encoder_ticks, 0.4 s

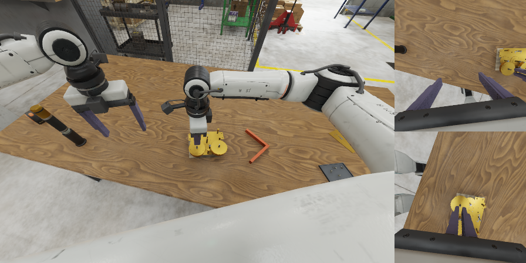R joints 78 26 -86 103 -101 91 -6, 421 -73 121, 1 0 -100, 99 -13 1, 9. L joints 91 39 -86 102 92 -95 -118, 459 167 209, 0 0 -100, 0 -100 0, 110. Torso joints 372. Base. Head -12 54. Camera 142 -15 572, 58 -12 -81, -21 -98 0
2937,2347,1065,3222,898,3080,1981,9,3084,2496,1072,3205,3091,972,709,110,372,0,0,2048,1912,2662

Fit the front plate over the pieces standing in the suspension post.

2938,2341,1065,3220,899,3082,1983,9,3084,2504,1073,3212,3092,972,714,110,372,-1,0,2053,1913,2662
